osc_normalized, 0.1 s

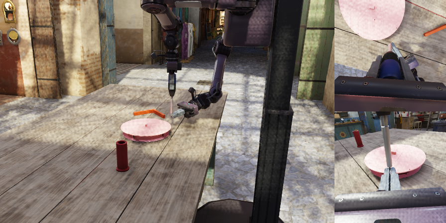R 365 -18 825, 59 79 -19, 80 -60 0, 1. L 373 -9 976, 0 0 -100, 26 -97 0, 37. Base. Camera 35 1320 1273, 25 -92 -30, -96 -26 1

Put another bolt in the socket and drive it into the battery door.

[0.000, 0.000, 0.000, 0.000, 0.000, 0.000, 0.94, 0.003, 0.000, 0.002, 0.001, -0.001, 0.111, 1.00, 0.000, 0.000, 0.000]
